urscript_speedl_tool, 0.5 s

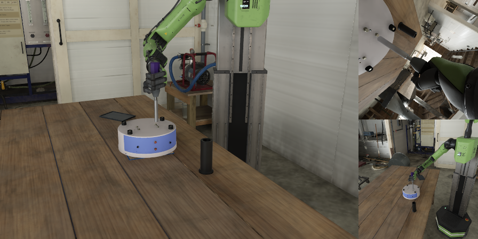R -124 255 1153, -60 15 -78, 80 14 -59, 0, tips 35 64 102, 20 37 69, 6 37 68, -9 33 64. Base. Camera 508, 0 31 95, 100 1 0

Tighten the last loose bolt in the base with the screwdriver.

speedl(in_tool([0.007, -0.014, -0.019, -0.15, -0.01, -0.03]), a=5)
rq_move(255)
set_thumb([0.000, 0.005, -0.001])
set_index([0.000, 0.000, 0.000])
set_middle([-0.002, -0.002, -0.002])
set_ring([0.000, 0.000, 0.000])
set_base([0.000, 0.000, 0.000])
